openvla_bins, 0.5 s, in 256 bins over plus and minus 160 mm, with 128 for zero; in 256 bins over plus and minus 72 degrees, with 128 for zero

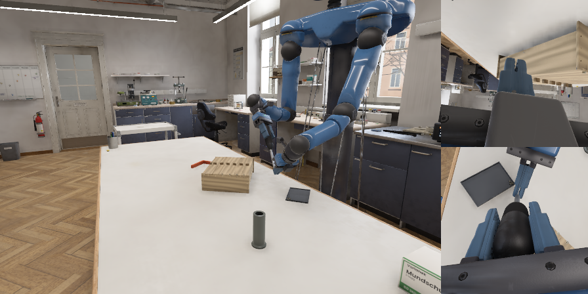R 235 -53 1259, 26 84 -47, -73 -14 -66, 36. L 258 110 1191, -23 53 82, -96 3 -28, 2. Base. Camera 501, -2 -97 -23

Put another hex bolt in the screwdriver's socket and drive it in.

128 128 128 128 128 128 76 128 129 128 128 128 128 45 128 128 128
